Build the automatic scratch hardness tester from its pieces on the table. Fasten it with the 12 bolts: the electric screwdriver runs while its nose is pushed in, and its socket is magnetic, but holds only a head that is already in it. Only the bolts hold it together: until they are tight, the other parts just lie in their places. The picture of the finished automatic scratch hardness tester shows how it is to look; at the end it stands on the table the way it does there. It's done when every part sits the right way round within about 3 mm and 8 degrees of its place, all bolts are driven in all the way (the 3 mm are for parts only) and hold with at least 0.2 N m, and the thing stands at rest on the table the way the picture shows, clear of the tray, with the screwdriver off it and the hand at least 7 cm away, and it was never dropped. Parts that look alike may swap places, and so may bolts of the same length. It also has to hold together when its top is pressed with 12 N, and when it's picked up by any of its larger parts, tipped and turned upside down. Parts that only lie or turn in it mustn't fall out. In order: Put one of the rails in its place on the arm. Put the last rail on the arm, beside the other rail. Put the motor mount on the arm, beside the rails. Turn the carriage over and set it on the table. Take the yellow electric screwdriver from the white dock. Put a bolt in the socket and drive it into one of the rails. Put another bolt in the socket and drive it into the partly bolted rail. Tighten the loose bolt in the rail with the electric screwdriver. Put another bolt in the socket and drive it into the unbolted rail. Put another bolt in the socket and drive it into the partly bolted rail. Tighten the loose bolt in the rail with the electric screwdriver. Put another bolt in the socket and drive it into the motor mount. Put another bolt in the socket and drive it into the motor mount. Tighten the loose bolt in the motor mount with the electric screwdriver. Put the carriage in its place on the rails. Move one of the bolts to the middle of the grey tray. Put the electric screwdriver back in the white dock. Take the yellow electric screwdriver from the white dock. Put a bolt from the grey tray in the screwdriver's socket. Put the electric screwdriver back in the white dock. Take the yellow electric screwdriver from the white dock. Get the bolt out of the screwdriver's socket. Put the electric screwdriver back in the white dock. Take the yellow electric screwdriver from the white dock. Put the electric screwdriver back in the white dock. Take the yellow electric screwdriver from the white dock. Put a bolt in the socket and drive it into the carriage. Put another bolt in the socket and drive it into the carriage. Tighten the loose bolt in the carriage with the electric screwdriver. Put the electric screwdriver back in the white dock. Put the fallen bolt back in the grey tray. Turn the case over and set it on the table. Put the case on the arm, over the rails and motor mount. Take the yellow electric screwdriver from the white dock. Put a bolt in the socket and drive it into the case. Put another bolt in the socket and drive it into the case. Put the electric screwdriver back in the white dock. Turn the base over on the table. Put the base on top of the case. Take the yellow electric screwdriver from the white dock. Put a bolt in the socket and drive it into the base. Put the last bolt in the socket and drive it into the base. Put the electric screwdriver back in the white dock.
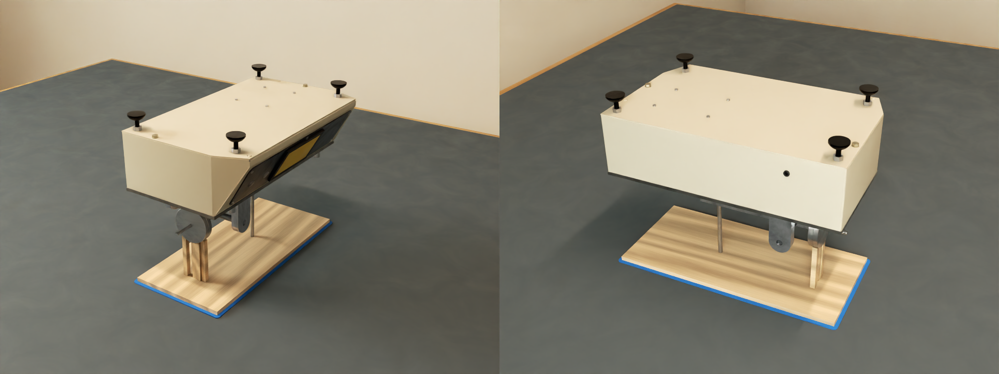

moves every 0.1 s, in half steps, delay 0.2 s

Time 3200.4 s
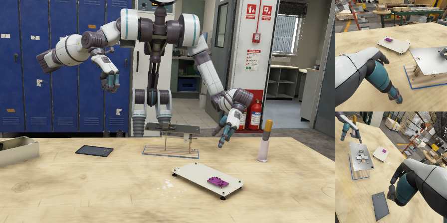C514 R434559584500600500565500424000t524546633i527571636m509554592e334537674 L564609588449586502493494600085t522514652i522372653m508445593e590590724

hold
Lt500498501i500502501
L498500500t500495501i500506501
L496502499t500492501i500509501
L494506501t500489501i500510501
L491508502t500488501i500510500
L491508502i500510500
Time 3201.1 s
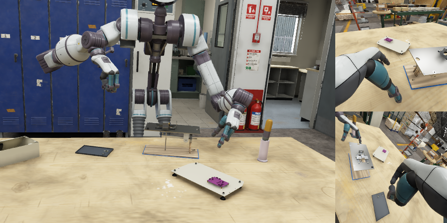C514 R434559584500600500565500424000t524546633i527571636m509554592e334537674 L564609588449586502493494600076t522509653i522380655m508445593e590590724

L491506502i499511500
L489506502t499499498i499510495
L488508500t499496499i501511490
L490508500t500492500i503510485
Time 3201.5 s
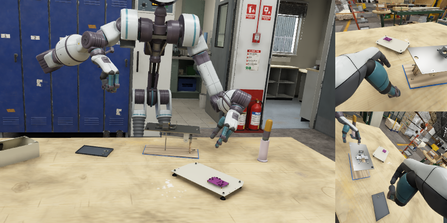C514 R434559584500600500565500424000t524546633i527571636m509554592e334537674 L562610589449586502493494600058t522498654i521393655m508445593e589591724

L492508500t500491498i503509485
L492508500t500490493i502509490
L490508500t501489486i501509495
L490506500t502489482i501510499
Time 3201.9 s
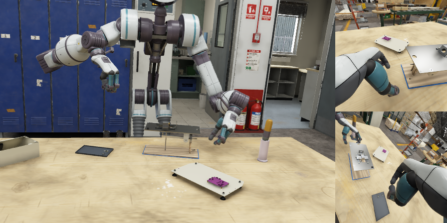C514 R434559584500600500565500424000t524546633i527571636m509554592e334537674 L559612589449586502493494600042t522489653i524408638m508445593e587591725

L490506500t502490486i501510500
L489508502t501491492i501511500
L487510502t501490498i501505500
L482512500i500504500
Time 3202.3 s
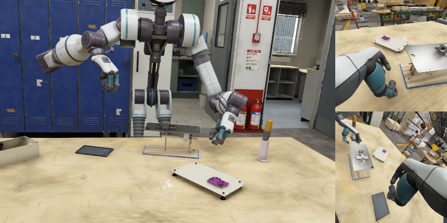C514 R434559584500600500565500424000t524546633i527571636m509554592e334537674 L557614589449586502493494600022t524475634i526419635m508446593e586592725

L477514502t500493500i500502500
L473518503t500493500
L469518502t500494500i500501500
L469518502t500498498i501504498m500500499
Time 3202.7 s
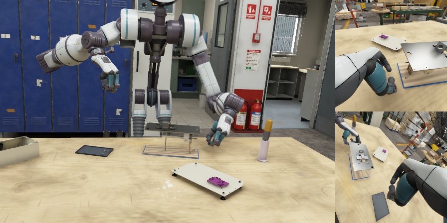C514 R434559584500600500565500424000t524546633i527571636m509554592e334537674 L553616589449586502493494600010t524465634i526425635m508446593e584593726

L471516503t501494496i502509496m500501496
L477512502t501490495i502512494
L485506501t501492497i501508497m500500496
Lt499501503i498492504m500500503
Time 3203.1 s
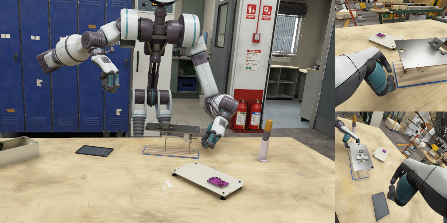C514 R434559584500600500565500424000t524546633i527571636m509554592e334537674 L547620590449586502493494600000t525459631i528431633m508446591e580595727

Lm500500503
L500500500m500500503
Lm500499502
hold
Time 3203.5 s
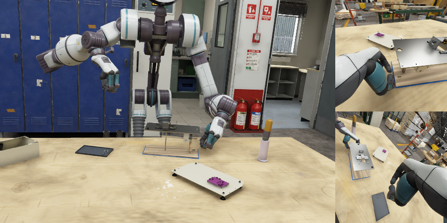C514 R434559584500600500565500424000t524546633i527571636m509554592e334537674 L546621590449586502493494600000t524457633i527427635m508446592e579595727

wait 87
L498502500t500497500i500503500
L494504499t500496499i500503499m500500499
L488506500500498500500t501494497i501506497m500500496
L482506500t501492496i501507496
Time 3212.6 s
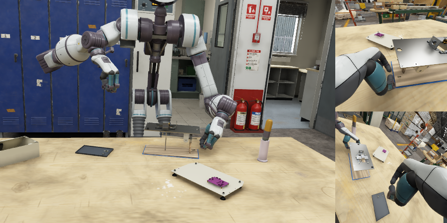C514 R434559584500600500565500424000t524546633i527571636m509554592e334537674 L545621590449586502493494600001t524457633i527426636m508445593e579595727

L477506504500496500500t501494498m500500496
L475506505i500503499m500500496
L475510505500496500500t499505503i499496503m500500503
L477510502m500500503
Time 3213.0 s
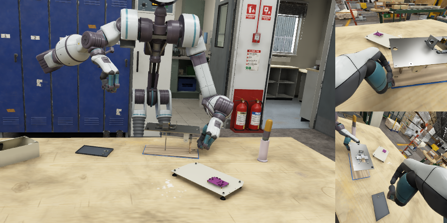C514 R434559584500600500565500424000t524546633i527571636m509554592e334537674 L542622590449586501491494599000t525450630i528432632m508445589e577596727

L482510500m500500503
L486508499m500500502
L490510500m500500502
L496510501
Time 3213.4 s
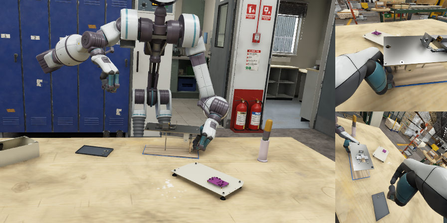C514 R434559584500600500565500424000t524546633i527571636m509554592e334537674 L537624590449586500490494599000t524455633i527429635m508446591e573598728

L498510500
L500508500
hold
hold
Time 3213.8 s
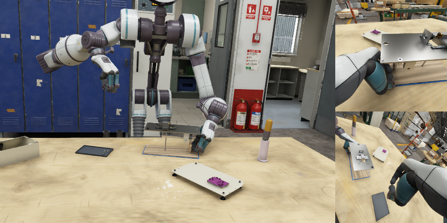C514 R434559584500600500565500424000t524546633i527571636m509554592e334537674 L536626590449586500490494599000t524455633i527428635m508446593e572598729

hold
hold
hold
hold
